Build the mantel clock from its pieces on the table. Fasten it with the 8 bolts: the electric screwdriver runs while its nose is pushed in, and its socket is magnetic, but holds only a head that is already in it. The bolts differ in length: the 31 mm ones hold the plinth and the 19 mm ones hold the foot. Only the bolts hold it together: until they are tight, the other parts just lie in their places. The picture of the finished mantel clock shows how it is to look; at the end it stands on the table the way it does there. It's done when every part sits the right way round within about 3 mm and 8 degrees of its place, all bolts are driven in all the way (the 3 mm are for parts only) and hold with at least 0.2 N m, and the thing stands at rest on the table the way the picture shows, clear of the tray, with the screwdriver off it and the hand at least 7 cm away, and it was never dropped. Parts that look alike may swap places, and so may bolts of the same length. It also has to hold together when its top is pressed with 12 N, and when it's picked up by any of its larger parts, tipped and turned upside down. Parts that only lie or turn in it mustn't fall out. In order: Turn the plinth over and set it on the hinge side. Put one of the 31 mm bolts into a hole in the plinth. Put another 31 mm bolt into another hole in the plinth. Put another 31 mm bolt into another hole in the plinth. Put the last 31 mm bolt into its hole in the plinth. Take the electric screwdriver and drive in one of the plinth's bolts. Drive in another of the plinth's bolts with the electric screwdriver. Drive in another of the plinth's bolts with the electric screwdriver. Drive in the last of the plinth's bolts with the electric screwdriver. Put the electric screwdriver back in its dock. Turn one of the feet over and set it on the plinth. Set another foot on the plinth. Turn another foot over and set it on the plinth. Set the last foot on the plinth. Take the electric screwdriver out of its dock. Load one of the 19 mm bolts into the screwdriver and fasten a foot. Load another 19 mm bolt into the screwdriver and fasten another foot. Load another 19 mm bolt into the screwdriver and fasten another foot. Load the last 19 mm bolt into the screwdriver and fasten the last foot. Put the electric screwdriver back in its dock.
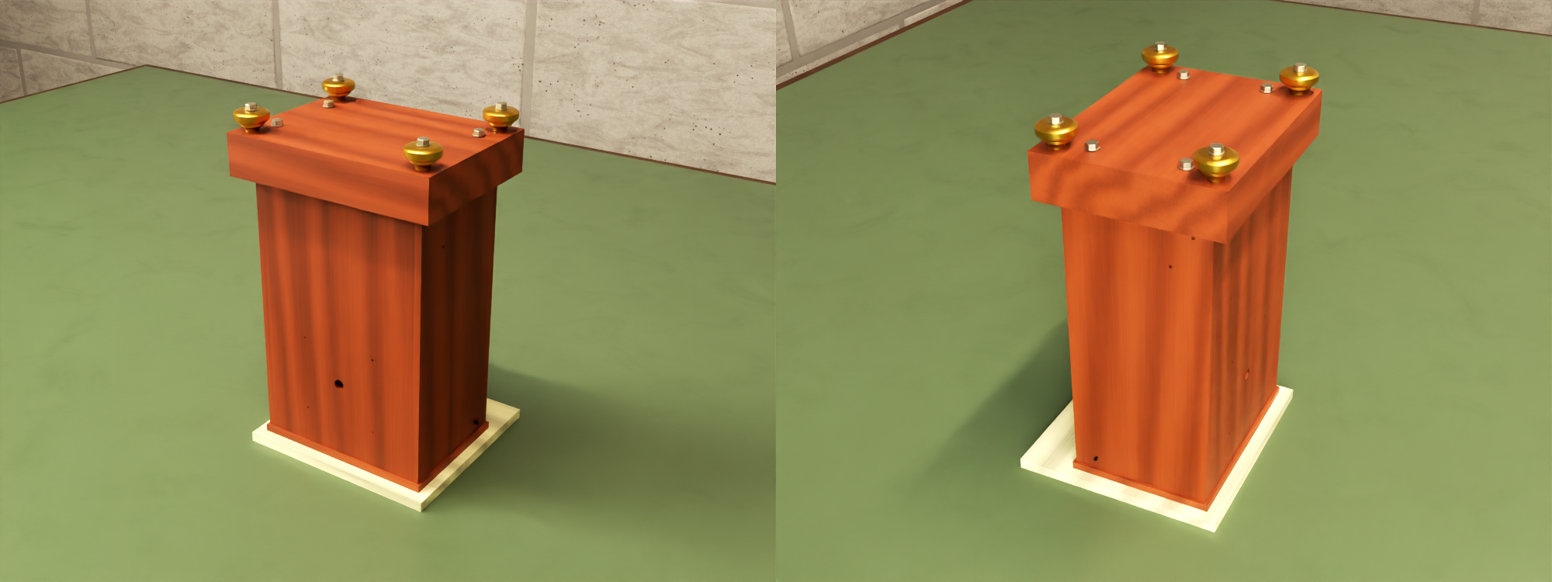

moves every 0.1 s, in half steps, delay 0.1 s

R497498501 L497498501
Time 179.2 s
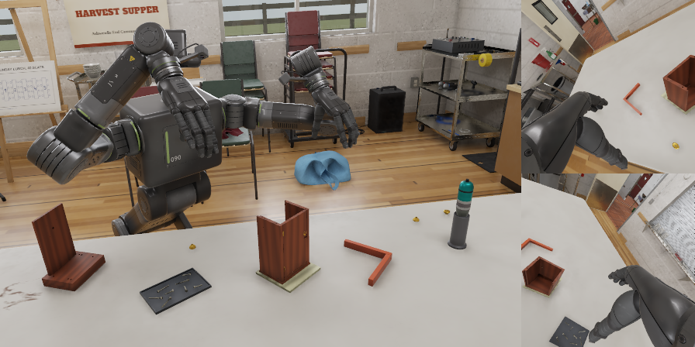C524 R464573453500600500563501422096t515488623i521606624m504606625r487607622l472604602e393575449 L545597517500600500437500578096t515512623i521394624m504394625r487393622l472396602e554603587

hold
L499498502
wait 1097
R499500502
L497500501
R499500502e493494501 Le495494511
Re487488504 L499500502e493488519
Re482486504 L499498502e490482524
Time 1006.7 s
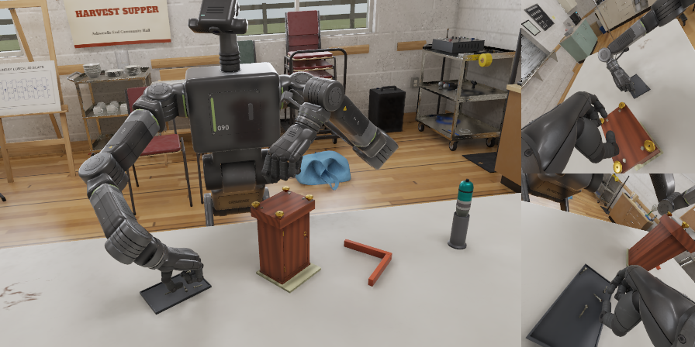C524 R448662448505600505578493562005t517533606i518561608m507543575r490540566l479539560e394606494 L512604467495600504577501564015t517474606i517432608m507456574r490460566l479461560e578605519

L602480521496492498500
L604482522495492497500
L604484520495492497500
L601486518496494498500
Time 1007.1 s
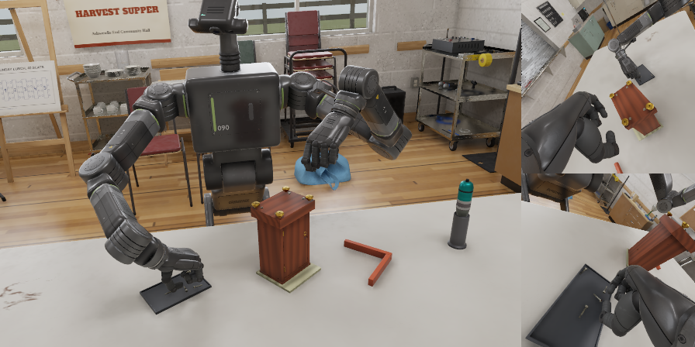C524 R449662448505600505578493562005t517533606i518561608m507543575r490540566l479539560e394606494 L534600470496600500573503569015t517474606i517432608m507456574r490460566l479461560e591603531

L603486519496494498500
L602488521496494498500
L600488520496494498500
L602488521
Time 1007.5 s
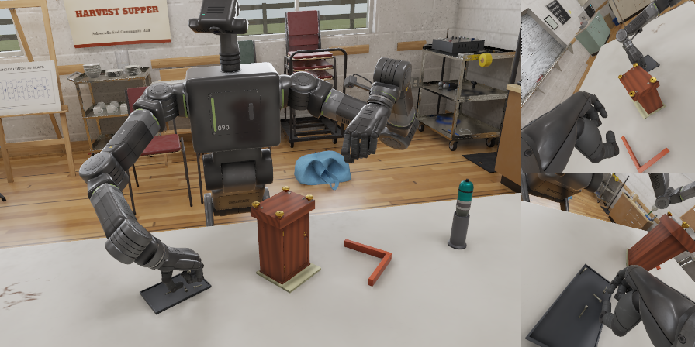C524 R449662448505600505578493562005t517533606i518561608m507543575r490540566l479539560e394606494 L557597474497600497569505572015t517474606i517432608m507456574r490460566l479461560e601601544

L601490522498498499500
L599492521
L602494521501498498500
L602494521
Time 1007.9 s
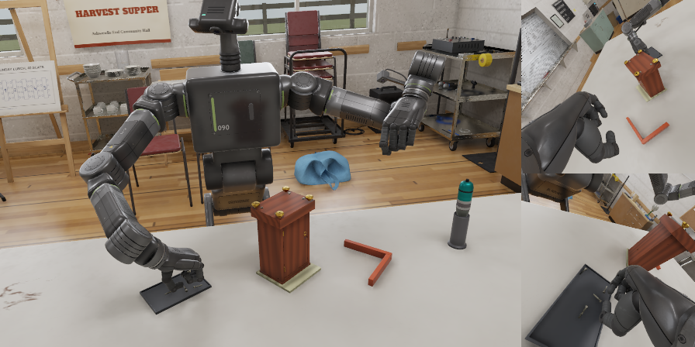C524 R449662448505600505578493562005t517533606i518561608m507543575r490540566l479539560e394606494 L579596478497600495568506573015t517474606i517432608m507456574r490460566l479461560e606598555

L602496521
L600500520
L600504520
L600510520
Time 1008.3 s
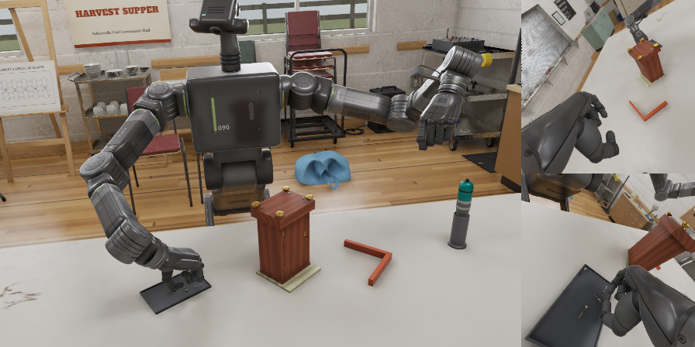C524 R449662448505600505578493562005t517533606i518561608m507543575r490540566l479539560e394606494 L604596483497600496567505574015t517474606i517432608m507456574r490460566l479461560e609593561

L596516522
L586526521
L563540517
L537548512
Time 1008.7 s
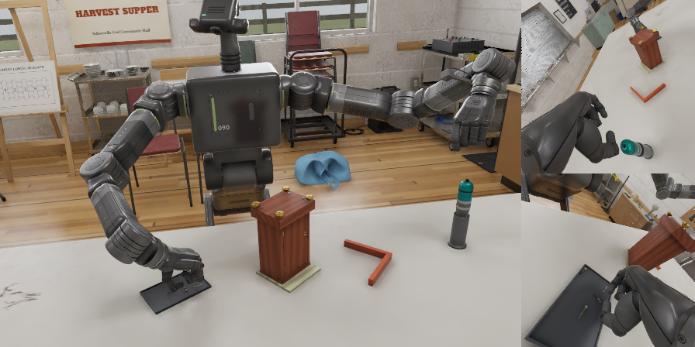C524 R449662448505600505578493562005t517533606i518561608m507543575r490540566l479539560e394606494 L625601487497600496567505574015t517475606i517432608m507456574r490460566l479461560e610591561

L514544507
L503534504
L497520501
L497508501
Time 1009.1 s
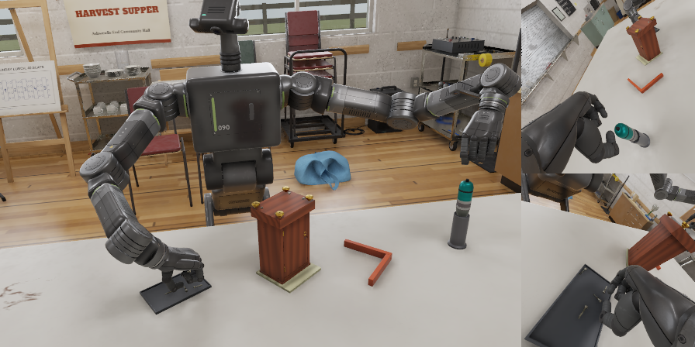C524 R449662448505600505578493562005t517533606i518561608m507543575r490540566l479539560e394606494 L628610488498600496567504574015t517474606i517432608m507456574r490460566l479461560e610593563

hold
hold
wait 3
Lt500501503i500497505m500500503
Lt501509512i500487514m499498518
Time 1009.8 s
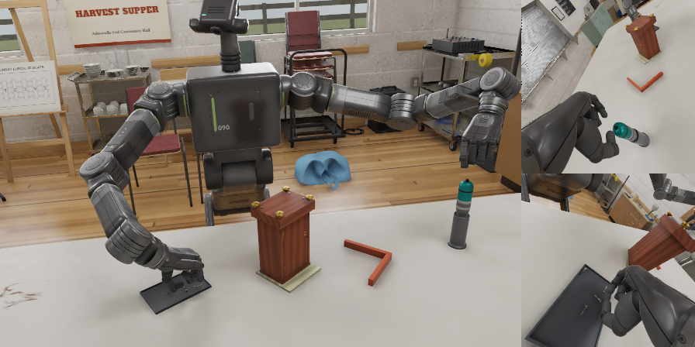C524 R449662448505600505578493562005t517533606i518561608m507543575r490540566l479539560e394606494 L628611488498600496567504574015t517475606i517432608m507456574r490460566l479461560e610594564

Lt500523517i502474517m498479540
Lt499532513i505470511m499456546
Lt501528505i505478502m501446532
Lt499516500i505490499m502457511
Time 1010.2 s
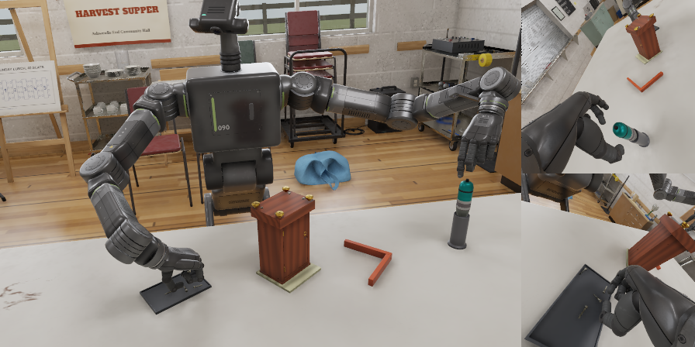C524 R449662448505600505578493562005t517533606i518561608m507543575r490540566l479539560e394606494 L628611488498600496567504574072t517501624i520401626m505428621r490460566l479461560e610594564

Lt498506499i503497499m501476501
hold
Lt499501500
hold
hold
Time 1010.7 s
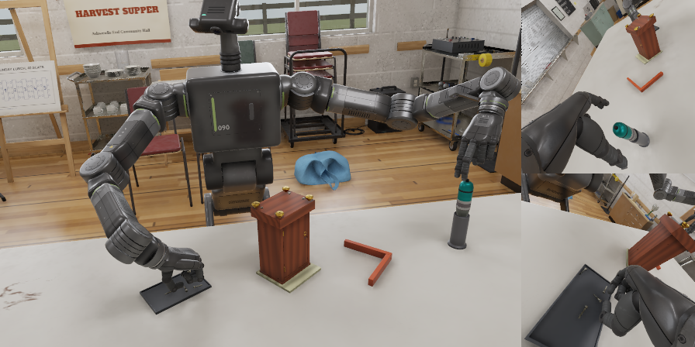C524 R449662448505600505578493562005t517533606i518561608m507543575r490540566l479539560e394606494 L628611488498600496567504574096t515513623i524397625m506394626r490460566l479461560e610594564

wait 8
L497498501t500495501i500502500m500503499
L497502501t500490501i500508500m500508499
L497508501t500485501i500510500m500511500
L497520501m500513500
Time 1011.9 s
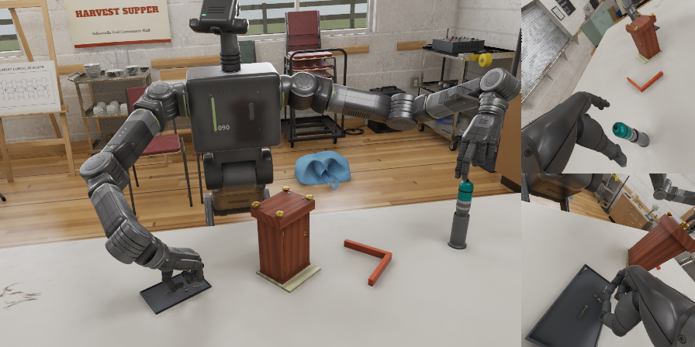C524 R449662448505600505578493562005t517533606i518561608m507543575r490540566l479539560e394606494 L628612488498600496567504574091t515507624i524403627m506399625r490460566l479461560e610594564

L497530501i500508499m500513500
L497538501i500511500m500512500
L497542501t499498498i500511500m500506500
L497544501t500493499i500505500m500505500
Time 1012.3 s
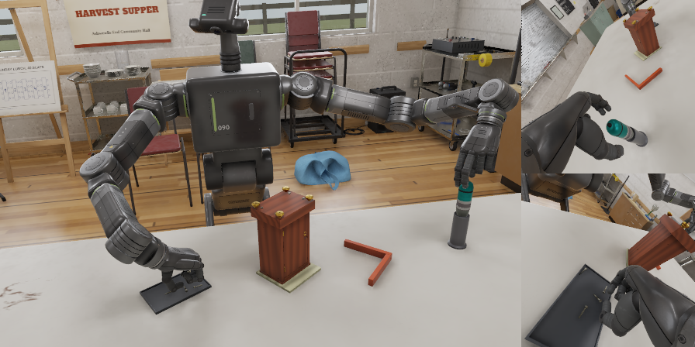C524 R449662448505600505578493562005t517533606i518561608m507543575r490540566l479539560e394606494 L628621487498600496567504574065t515496624i524417625m506416625r490460566l479461560e609597566

L498544499t500495500i500503500m500504500
L498542499t500495500
L497542501m500501500
L497536501499502502500t500491500i500504500m500503500r500500499l500500499
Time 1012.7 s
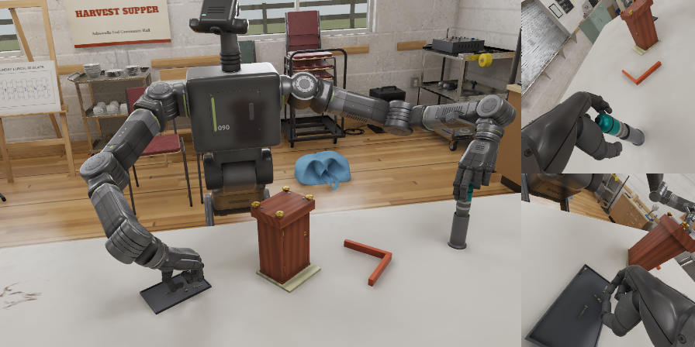C524 R449662448505600505578493562005t517533606i518561608m507543575r490540566l479539560e394606494 L628629487498600496567504574056t515490624i524420625m506419625r490460566l479461560e609600567

L497526501t501485499i500507499m500507499r500500497l501500497
L497516501t501485498i500507499m500508498
L499508502t500504500i500497500m500498500r500500501l500500501
Ll500500502
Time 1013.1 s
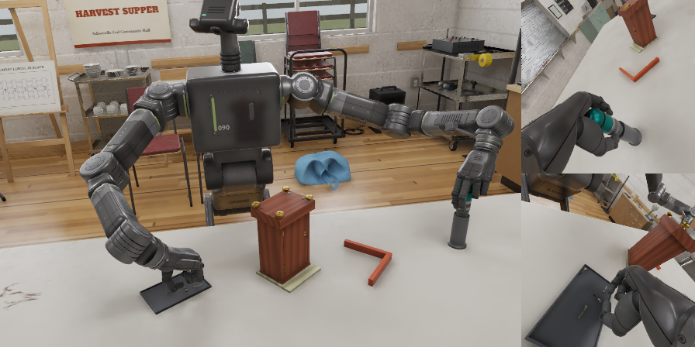C524 R449662448505600505578493562005t517533606i518561608m507543575r490540566l479539560e394606494 L628635487497600496568505573034t516476623i524426625m506426624r490460564l479461557e608603567

Lt499510501
Li500498500l500500501
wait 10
Lt500496500i500503500m500503500
Lt500495500i500502500m500501500
Lt501486498i500506499m500506499r500500498l500500498
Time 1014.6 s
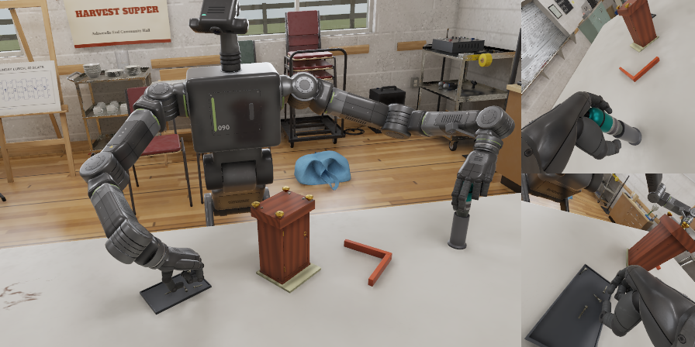C524 R449662448505600505578493562005t517533606i518561608m507543575r490540566l479539560e394606494 L628635487497600496568505573048t515485624i524421625m506421625r490460566l479461560e608603567

Lt502476495i499511498m500511497r500500497
Lt502476494i499513498m500512497r500500497l501500497
Lt499509502i500498501m500498502r500500502l500500501
Lt499506502i500497501m500498502
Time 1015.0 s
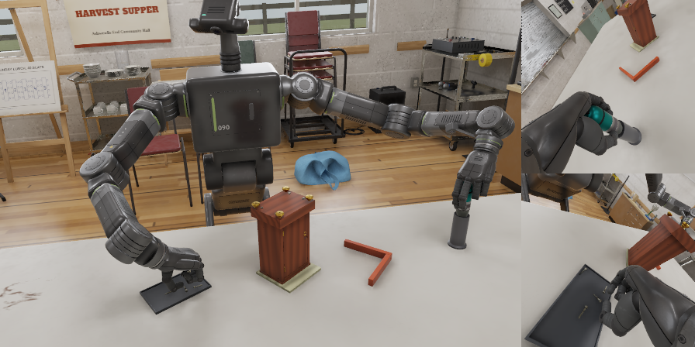C524 R449662448505600505578493562005t517533606i518561608m507543575r490540566l479539560e394606494 L628635487497600496568505573028t516471622i523428624m506428624r490460563l479461557e608603567

Lt499500501i500500501m500500501r500500501l500500501
Lt500489498i500505500m500505499r500500497l500499498
Lt501481495i499510498m500509497l501500497
Lt502481495i499510498m500510497r500500497l501499497
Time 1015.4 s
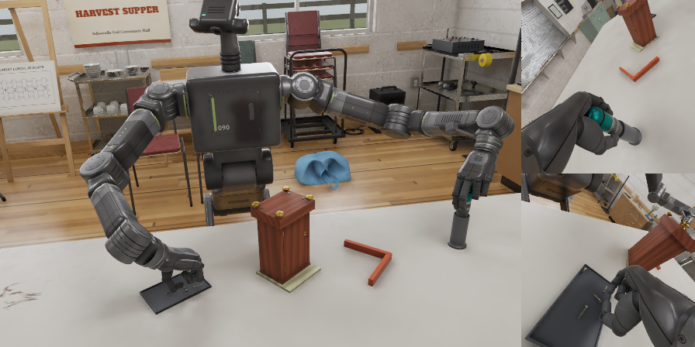C524 R449662448505600505578493562005t517533606i518561608m507543575r490540566l479539560e394606494 L628635487497600496568505573031t515473624i523427625m506427625r490460565l479461558e608603567

Li499510498m500510497r500500497l501499498
Lr500500497l500500498
Lt501482495r500500497l500500498
Lr500499497l500500498
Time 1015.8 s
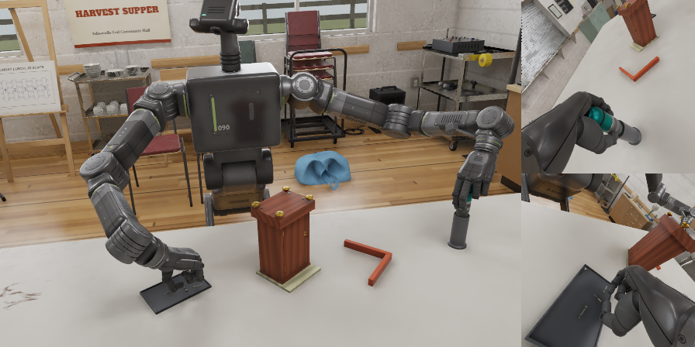C524 R449662448505600505578493562005t517533606i518561608m507543575r490540566l479539560e394606494 L628635487497600496568505573028t516472624i524429625m506429625r490460561l479460555e608603567

L497494501t501487497i499506499m500506499l500499498
Lt500492498i499503499m500504499r500499498l500499498
Lt500495499i500502500m500502500
Lt500491498i500504499m500505499r499498499
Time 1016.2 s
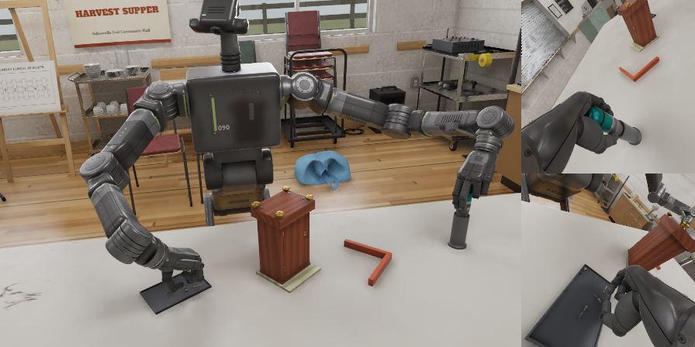C524 R449662448505600505578493562005t517533606i518561608m507543575r490540566l479539560e394606494 L628635487497600496568505573029t515473624i523429625m506429625r490459557l479459552e608603567

Lt501481494i499509498m500509497r499499500l500500501
Lt503472490i498514496m500514495
Lr500499500l500499500
Lt503472489i498514496m500515495r500499499l500500499
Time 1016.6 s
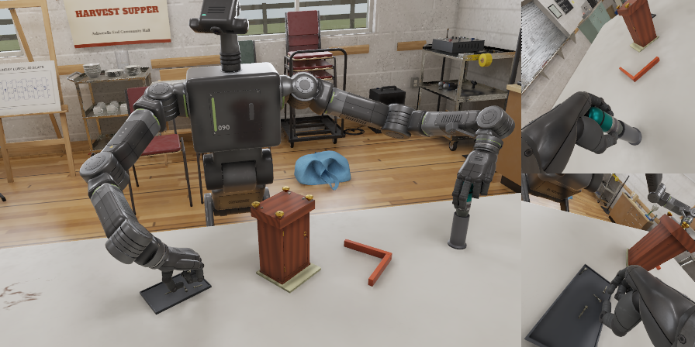C524 R449662448505600505578493562005t517533606i518561608m507543575r490540566l479539560e394606494 L628635487497600496568505573027t515472624i524430625m506429625r490458557l478459552e608603567

Ll500500499
Li498514497
hold
hold
hold
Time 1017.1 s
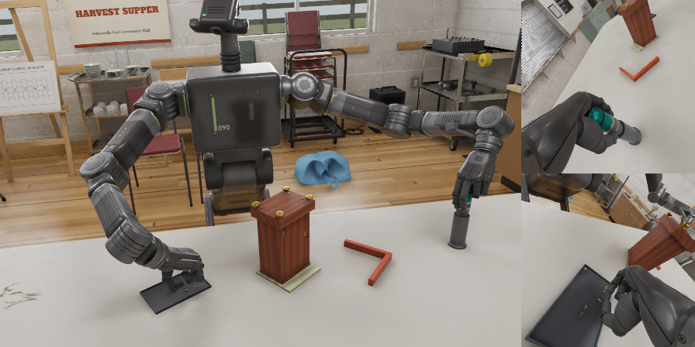C524 R449662448505600505578493562005t517533606i518561608m507543575r490540566l479539560e394606494 L628635487497600496568505573027t516471624i524430625m506429625r490457556l478458551e608603567

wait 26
Lt503473490
hold
hold
Li498514496
hold
hold
hold
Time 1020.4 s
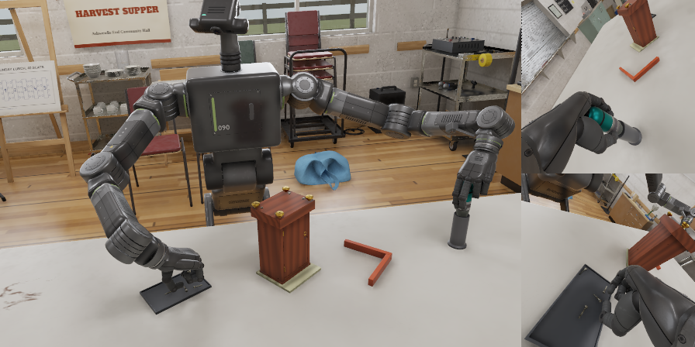C524 R449662448505600505578493562005t517533606i518561608m507543575r490540566l479539560e394606494 L628635487497600496568505573027t516472624i524430625m506429625r490457556l478458551e608603567

hold
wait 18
R495502504
R495506506
R493512510
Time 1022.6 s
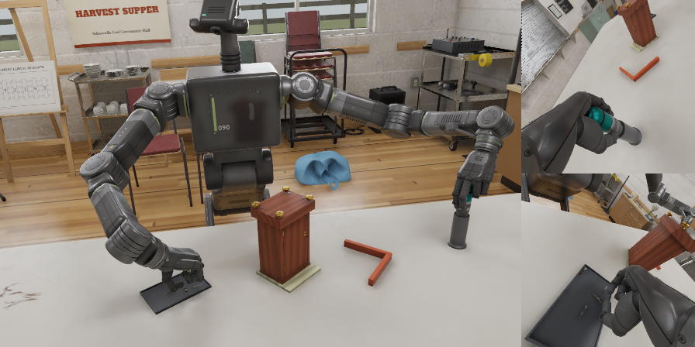C524 R449662448505600505578493562005t517533606i518561608m507543575r490540566l479539560e394606494 L628635487497600496568505573027t516472624i524430625m506430625r490457556l478458551e608603567

R491516513498498499500
R491518513
R493518510
R497512505
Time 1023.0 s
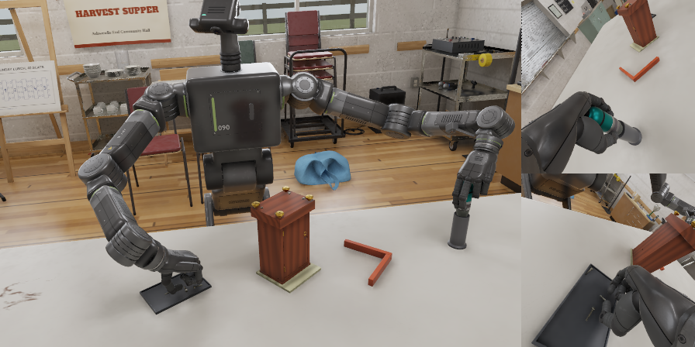C524 R447666451505600504577494563005t517533606i518561608m507543575r490540566l479539560e392609496 L628635487497600496568505573027t516472624i524430625m506430625r490457556l478458551e608603567

R499506502
R499502502
Lm499515494
hold
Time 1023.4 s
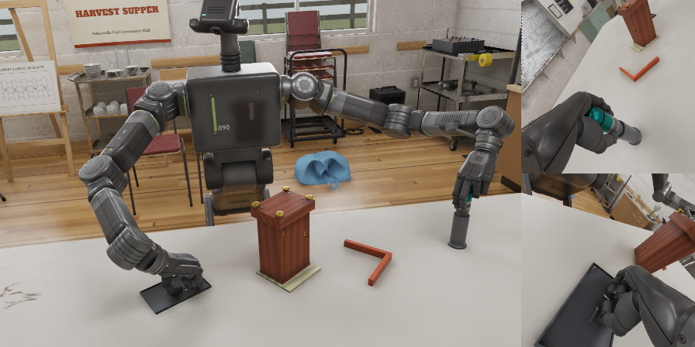C524 R447668451505600504577494563005t517533606i518561608m507543575r490540566l479539560e392609496 L628635487497600496568505573027t516472624i524430625m506430625r490457556l478458551e608603567

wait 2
Lt502472489
R497500501
R497502501
R499502502
R499502502
Lt501472490
hold
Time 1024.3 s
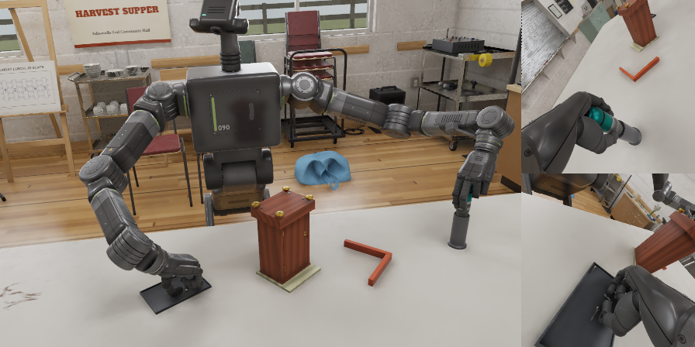C524 R447668451505600504577494563004t517533606i518561608m507543575r490540566l479539560e392609496 L628635487497600496568505573027t516472624i524430625m505430625r490457556l478458551e608603567

R499504502
Rt500500501i500499500
R499502502t500502500i500497499m500500499r500500499l500500499
Rt501505499i501495498m500500497r500500497l500500497 Lt503472489
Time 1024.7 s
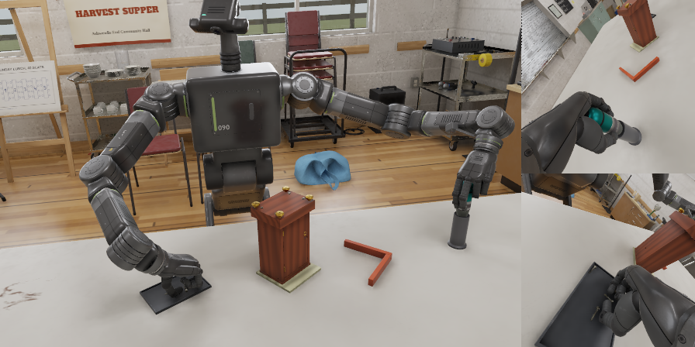C524 R447668451505600504577494563004t518533605i518561608m507543575r490540566l479539560e392609496 L628635487497600496568505573027t515472624i524431625m505430625r490457556l478458551e608603567

Rt501506498i501494497l501500497
Ri501496498m500500497r500500497 Lm500514495
R497498501t500503499i500497499m500500497r500500497l501501497
Rt500502500m500500497r500500497
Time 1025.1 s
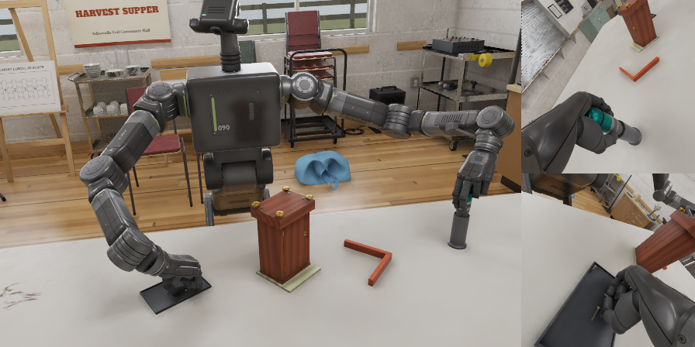C524 R447669451505600504577494563000t518539604i519555605m507543571r490540563l479539556e392610496 L628635487497600496568505573027t515472624i524431625m505430625r490457556l478458551e608603567

Rt500502500i500498500m500500497r500500497l500500498
Rt500502500i500498500m500500497r500500497l500500498
Rt500503500i501497500m500500497l500500498
Rt499501500i500499500m500500497r500501497l500501498
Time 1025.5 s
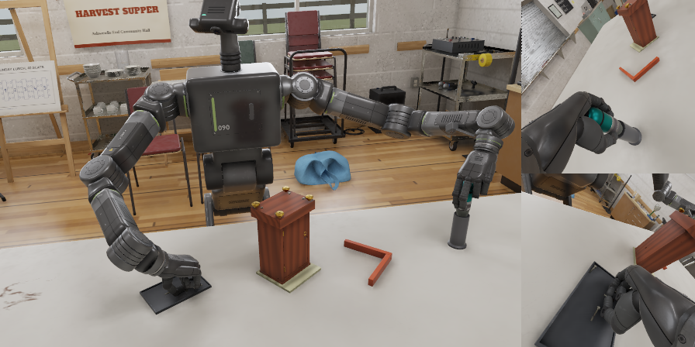C524 R447669451505600504577494563000t518540604i519554606m507543567r490540559l479540553e392609496 L628635487497600496568505573027t515472624i524431625m505430625r490457556l478458551e608603567

R499498502t499497502i499502502m500501498r499501499
Rm500501502r499501502l500500502
R498498504t500499501i500501501m500500502r500500502l500500501
R498500504t501501499i501499499m500499500r501499500 Lt504472489
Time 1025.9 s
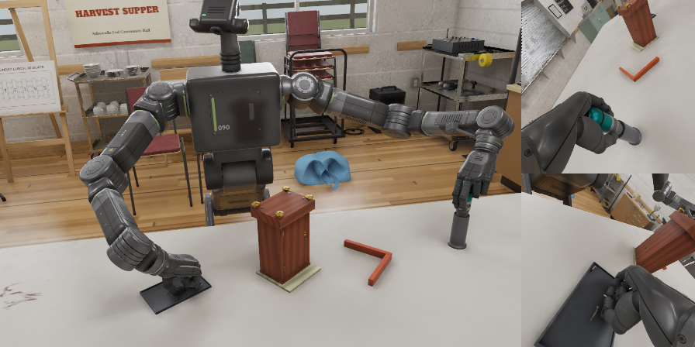C524 R447668451505600504577494563000t518539605i519555607m507544566r490541559l479540553e392609496 L628635487497600496568505573026t515472624i524431625m505430625r490457556l478458551e608603567

R499502502t500504501i501496500m499500508r500499507l500499506
R499504502
Rt499498501i499501501
R497504501t500500499i500499499m500500501r500501501l500500501
